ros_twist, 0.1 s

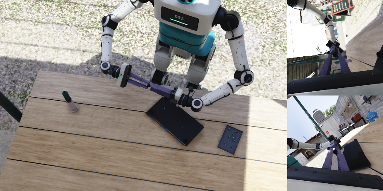R 440 -52 176, 0 100 0, 71 0 -71, 18. L 441 -14 175, 0 -100 0, 0 0 -100, 27. Base. Camera 1160 348 1661, -39 -23 -89, -44 90 -4

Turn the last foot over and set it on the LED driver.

right_twist: {linear: {x: 0.000, y: 0.000, z: 0.000}, angular: {x: 0.00, y: 0.00, z: 0.00}}
right_gripper: {position: 0.000}
left_twist: {linear: {x: 0.000, y: -0.022, z: -0.001}, angular: {x: 0.00, y: 0.00, z: 0.00}}
left_gripper: {position: 0.030}
cmd_vel: {linear: {x: 0.000, y: 0.000}, angular: {z: 0.00}}
